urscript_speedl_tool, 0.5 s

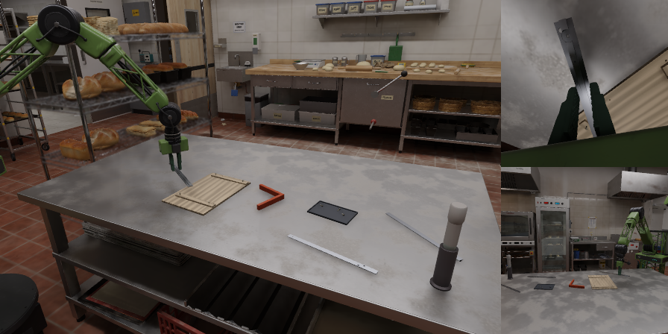R -329 539 1305, -1 100 0, 89 0 47, 18. Base. Camera 601, -1 38 93, 100 3 0

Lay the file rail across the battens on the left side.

speedl(in_tool([-0.100, 0.169, -0.004, -0.01, 0.01, 1.30]), a=5)
rq_move(233)
set_base([0.000, 0.000, 0.000])
